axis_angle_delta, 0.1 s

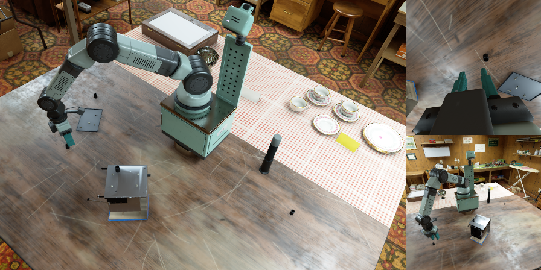R 399 -364 80, -3 14 -99, -35 -93 -12, 34. Camera 862 542 1198, -58 -33 -75, -59 80 10

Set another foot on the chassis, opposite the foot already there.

position: -0.3 -2.3 -1.6; rotation: -0.80 -0.24 0.55 8.1
